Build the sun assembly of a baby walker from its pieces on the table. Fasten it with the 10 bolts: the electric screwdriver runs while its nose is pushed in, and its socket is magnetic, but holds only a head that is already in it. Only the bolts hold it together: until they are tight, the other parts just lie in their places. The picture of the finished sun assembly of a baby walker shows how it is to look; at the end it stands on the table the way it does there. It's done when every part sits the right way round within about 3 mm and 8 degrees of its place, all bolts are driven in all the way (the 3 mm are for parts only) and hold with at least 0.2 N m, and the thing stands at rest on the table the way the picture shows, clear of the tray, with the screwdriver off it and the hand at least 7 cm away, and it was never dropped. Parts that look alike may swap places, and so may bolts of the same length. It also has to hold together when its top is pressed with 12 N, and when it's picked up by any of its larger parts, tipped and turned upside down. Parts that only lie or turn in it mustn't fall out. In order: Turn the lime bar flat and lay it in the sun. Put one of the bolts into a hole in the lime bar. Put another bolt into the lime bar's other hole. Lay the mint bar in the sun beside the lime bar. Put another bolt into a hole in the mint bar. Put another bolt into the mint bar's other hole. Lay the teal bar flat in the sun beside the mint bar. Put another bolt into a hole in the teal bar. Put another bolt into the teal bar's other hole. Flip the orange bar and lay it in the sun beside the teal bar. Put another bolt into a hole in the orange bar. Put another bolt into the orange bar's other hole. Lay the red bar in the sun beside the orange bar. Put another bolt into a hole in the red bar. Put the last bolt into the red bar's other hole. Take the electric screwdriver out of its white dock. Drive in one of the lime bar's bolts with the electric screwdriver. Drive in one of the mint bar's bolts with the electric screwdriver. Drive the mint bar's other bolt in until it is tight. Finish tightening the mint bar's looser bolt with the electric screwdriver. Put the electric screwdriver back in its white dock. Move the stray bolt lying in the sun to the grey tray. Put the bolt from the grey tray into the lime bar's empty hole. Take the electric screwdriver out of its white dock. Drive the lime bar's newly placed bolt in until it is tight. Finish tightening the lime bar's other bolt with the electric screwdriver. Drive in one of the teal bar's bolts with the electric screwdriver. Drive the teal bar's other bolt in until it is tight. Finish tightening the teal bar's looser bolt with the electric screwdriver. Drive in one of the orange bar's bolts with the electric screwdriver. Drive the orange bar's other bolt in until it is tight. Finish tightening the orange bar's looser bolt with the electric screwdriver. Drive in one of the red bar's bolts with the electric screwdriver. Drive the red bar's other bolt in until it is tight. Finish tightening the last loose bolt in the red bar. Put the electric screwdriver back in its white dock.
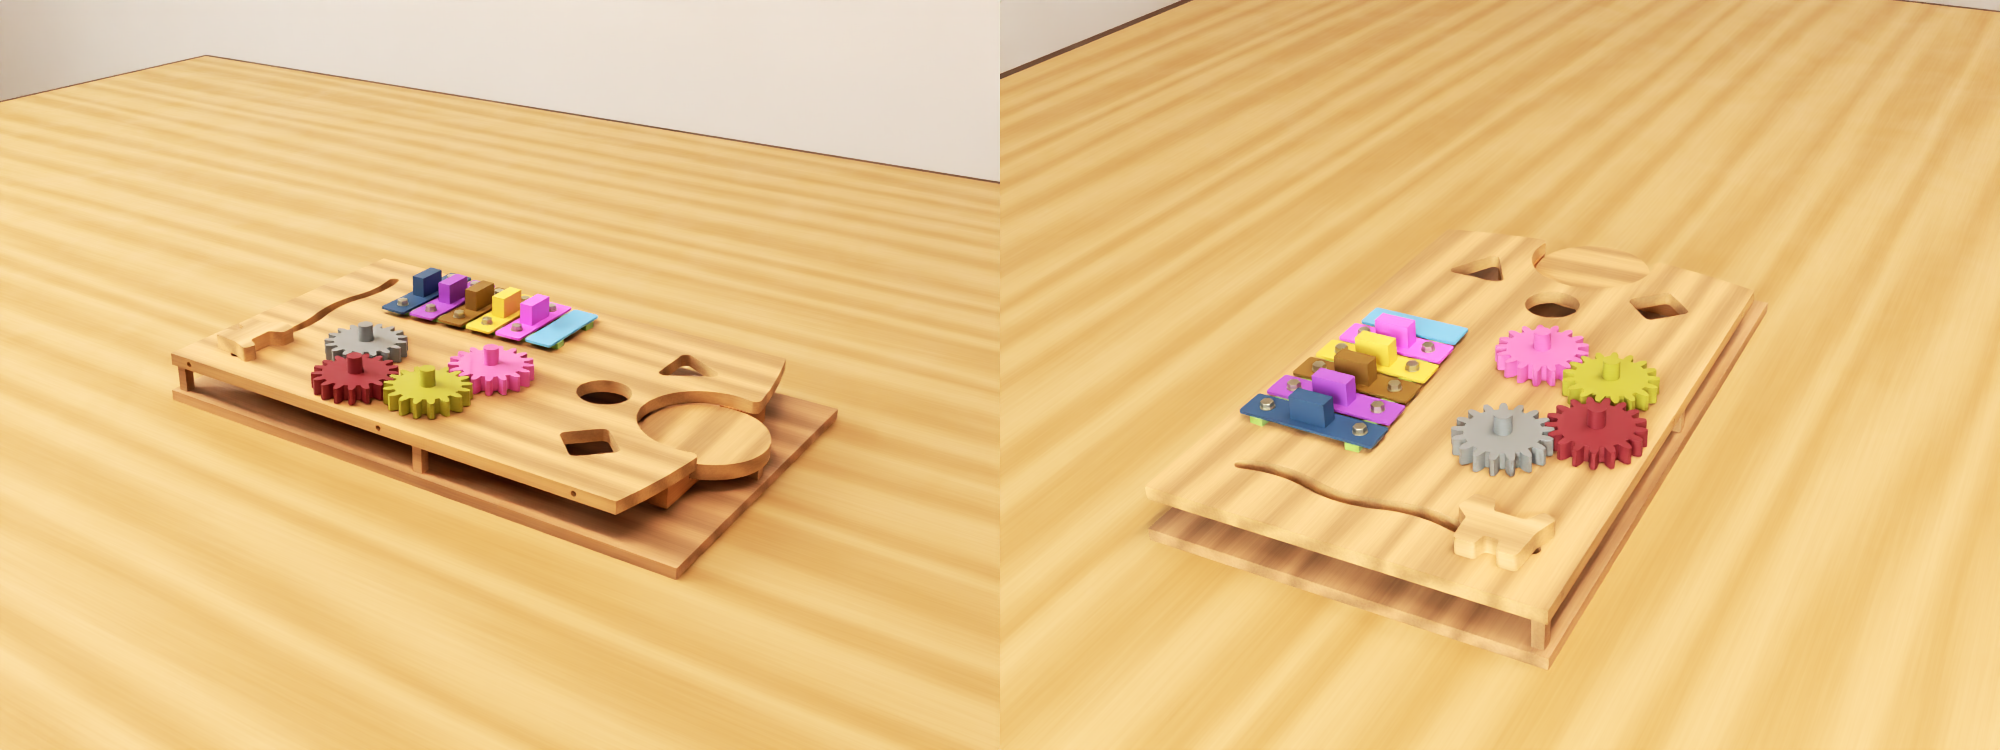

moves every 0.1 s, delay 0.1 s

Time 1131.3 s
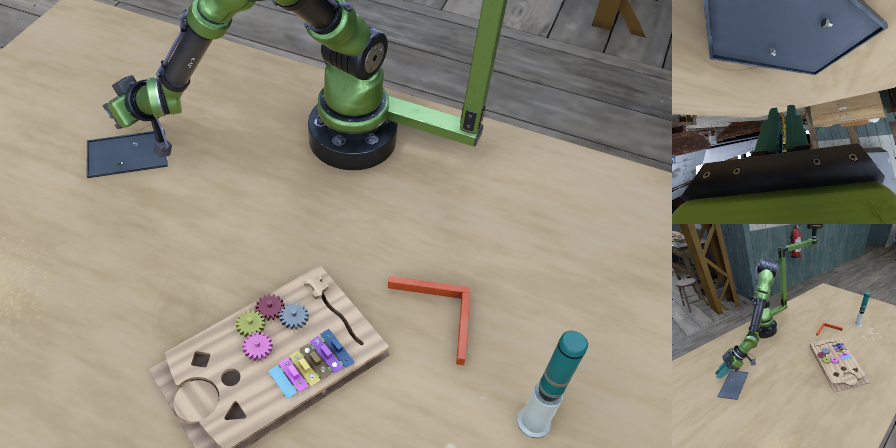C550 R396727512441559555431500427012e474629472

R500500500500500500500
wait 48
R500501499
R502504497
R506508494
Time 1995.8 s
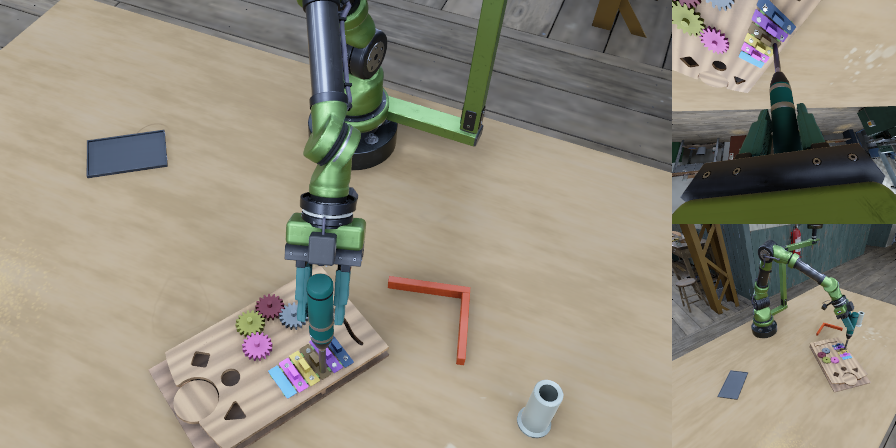C550 R492698376493582444599499486037e494618480

hold
hold
hold
hold
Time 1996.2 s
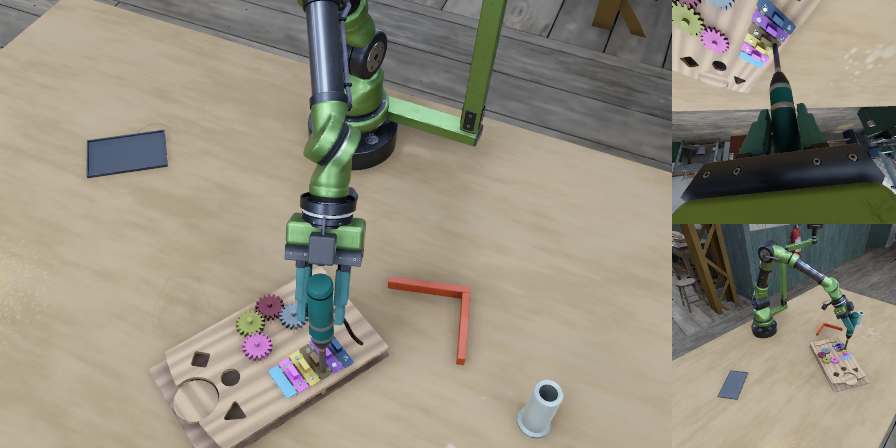C550 R492698376493582444599499486037e494618480

hold
hold
hold
hold
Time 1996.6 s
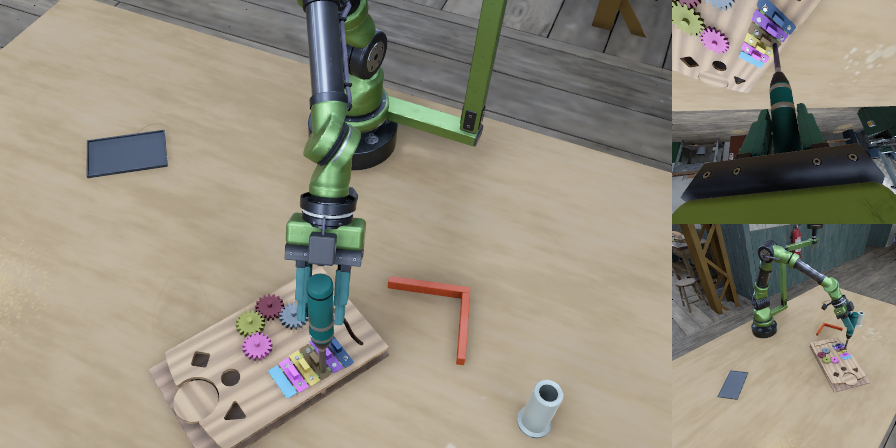C550 R492698376493582444599499486037e494618480

hold
hold
hold
hold
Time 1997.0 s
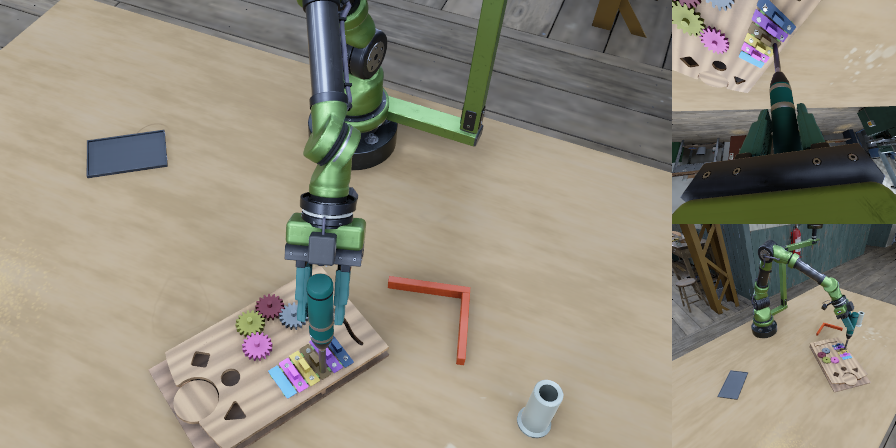C550 R492698376493582444599499486037e494618480

hold
hold
hold
R501501500
hold
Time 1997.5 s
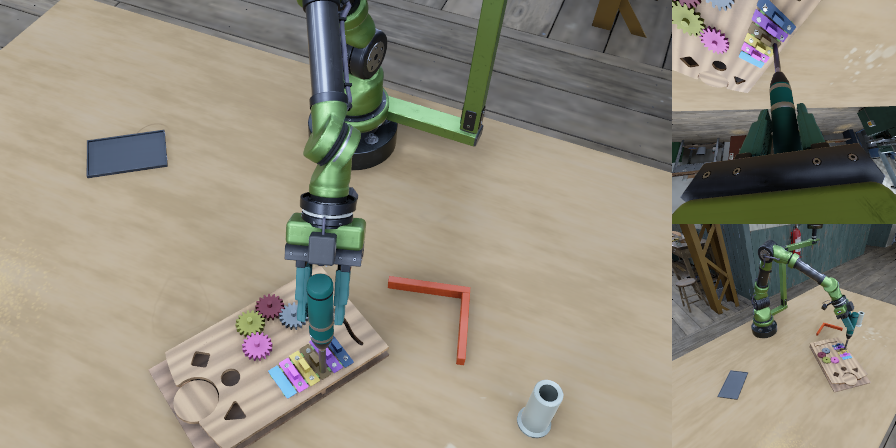C550 R492698376493582444599499486037e494618480

R499501501
R497501501
R498501499
R500501498
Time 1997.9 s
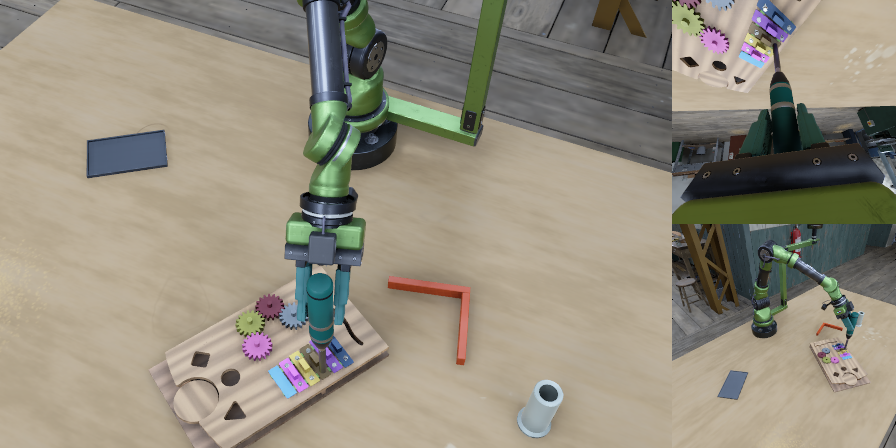C550 R492698377493582443599499486037e494618480

R501500500
R501500502
R498501501
R497501499
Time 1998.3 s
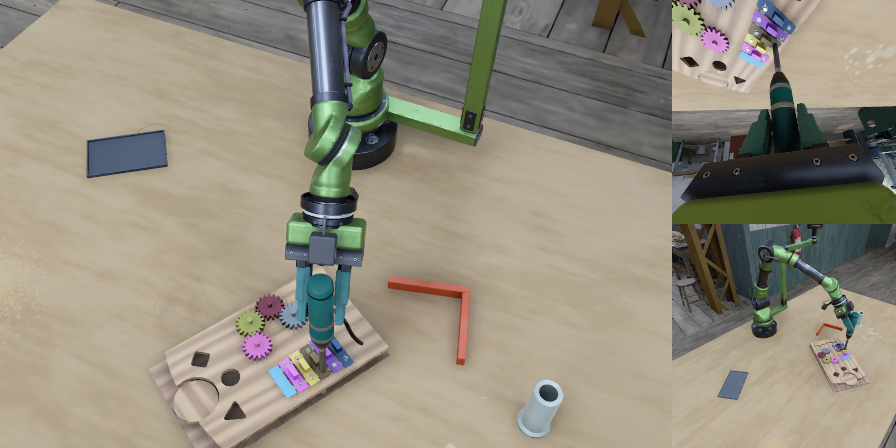C550 R492698376492582444599499486037e494618480

R499501498
R502501499
R500501501
R499501502
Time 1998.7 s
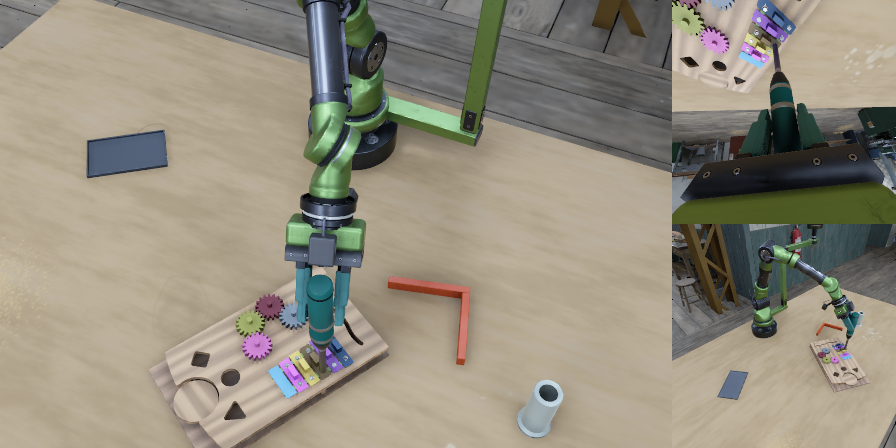C550 R492698376492583444599500486037e494618479

R500501501
R502501500
hold
hold
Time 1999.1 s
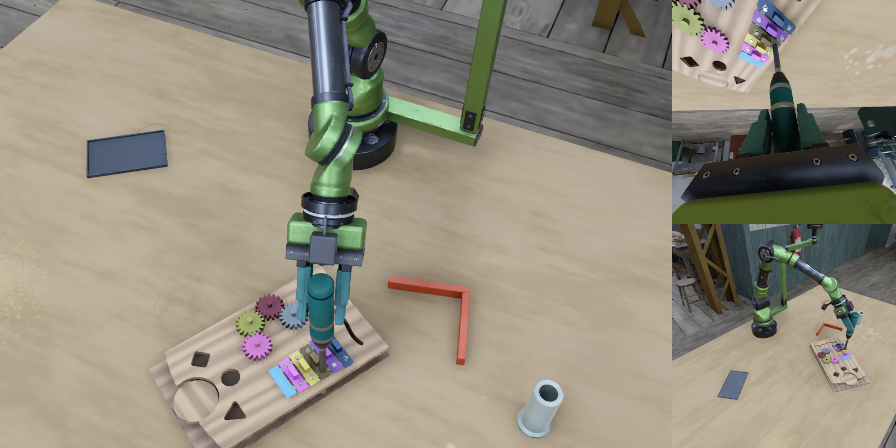C550 R493698377492582443599500486037e494618480

hold
hold
hold
hold
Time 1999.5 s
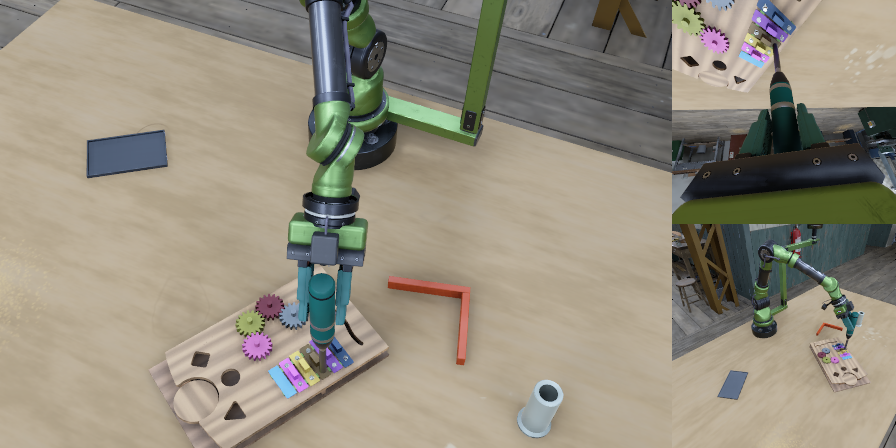C550 R493698377492582443599500486037e494618480

hold
hold
hold
hold
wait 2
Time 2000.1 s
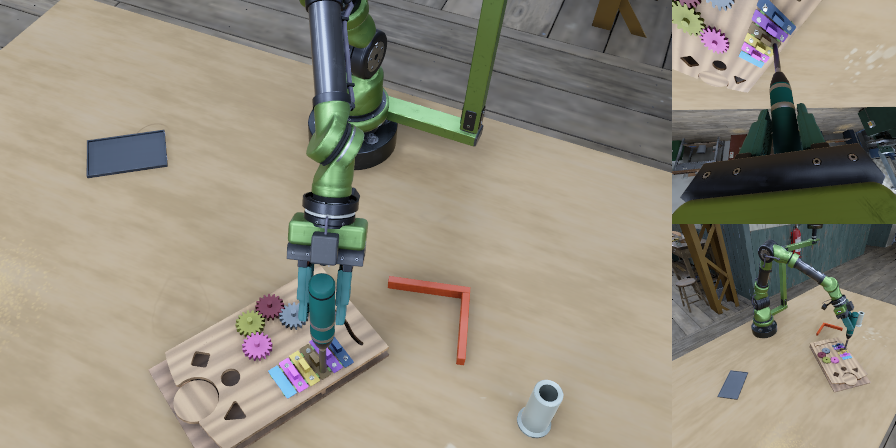C550 R493698377492582443599500486037e494618480

hold
hold
hold
hold
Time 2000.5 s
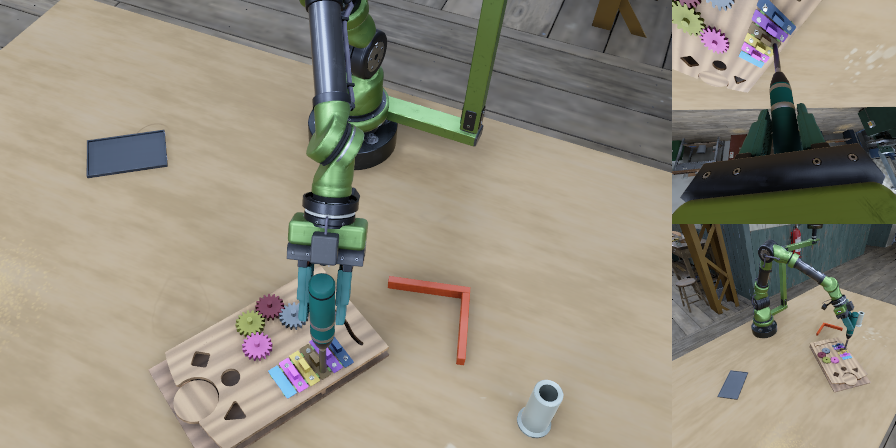C550 R493698377492582443599500486037e494618480

hold
hold
hold
hold
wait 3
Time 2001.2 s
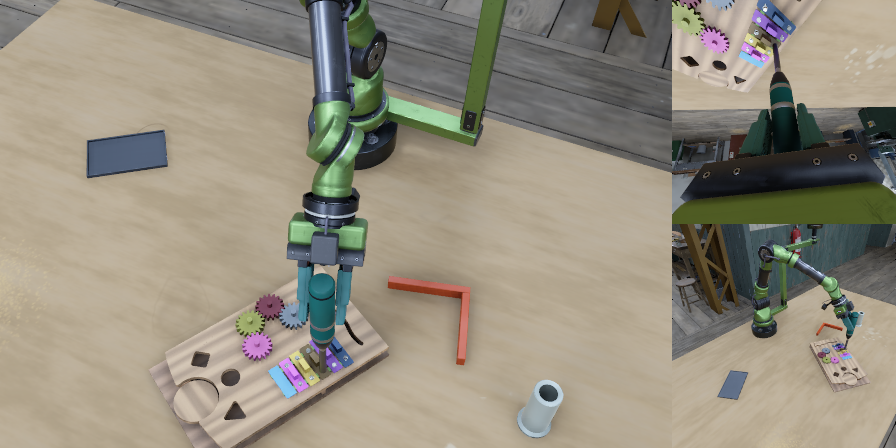C550 R493698377492582443599500486037e494618480

hold
hold
hold
hold
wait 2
